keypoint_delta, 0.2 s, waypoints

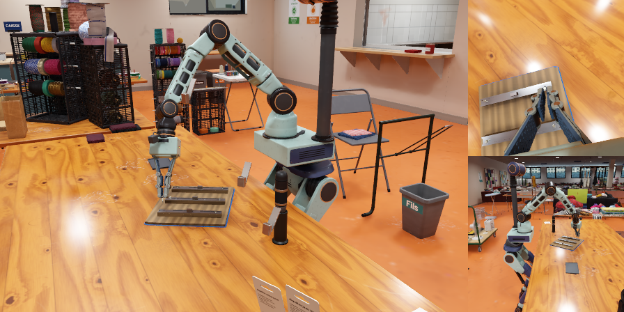R -245 539 1268, -4 90 -44, -100 0 9, 6. Base. Camera 620, -1 31 95, 100 2 0

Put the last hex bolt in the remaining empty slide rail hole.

R504514493495496493504496493 B500500500
